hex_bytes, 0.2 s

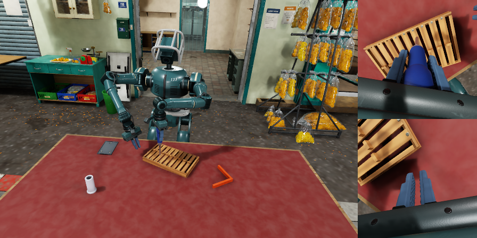R -238 788 1104, 33 94 -10, -72 18 -67, 10. L -90 663 1029, -1 100 -1, -45 0 89, 36. Base. Camera 1625, 1 47 88, 100 -3 0

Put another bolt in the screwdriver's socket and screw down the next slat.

65996875C7D066C8C4E8B8D69FF80B7EB7F5A95FFF800800800
